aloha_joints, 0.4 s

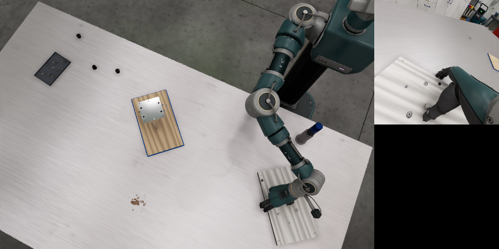R joints 84 3 -102 66 58 -82 125, 645 71 23, 6 21 -98, 62 -77 -12, 96, tips 15 -10 124, 24 101 125, 6 105 125, -10 40 66, -21 39 60. Torso joints 606. Base. Camera 876 -228 1310, -28 -13 -95, -44 90 1
[1.460, 0.058, -1.788, 1.157, 1.012, -1.436, 2.180, 1.00, 0.015, -0.010, 0.124, 0.024, 0.101, 0.125, 0.006, 0.105, 0.125, -0.010, 0.040, 0.066, -0.021, 0.039, 0.060, 0.606, 0.000, 0.000, 0.000]

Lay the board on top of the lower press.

[1.459, 0.059, -1.786, 1.157, 1.014, -1.434, 2.180, 0.85, 0.015, -0.003, 0.124, 0.023, 0.094, 0.125, 0.006, 0.095, 0.125, -0.010, 0.040, 0.066, -0.021, 0.039, 0.060, 0.606, 0.000, 0.000, 0.000]
